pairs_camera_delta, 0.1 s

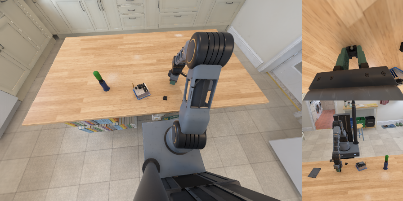R 171 -148 783, 0 47 88, -34 83 -44, 25. Base. Camera 654, 0 -47 -88

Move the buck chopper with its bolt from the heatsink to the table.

position x=+0 y=+1 z=+1 grip=-25 | base forward=+0 left=+0 turn_left=+0.0
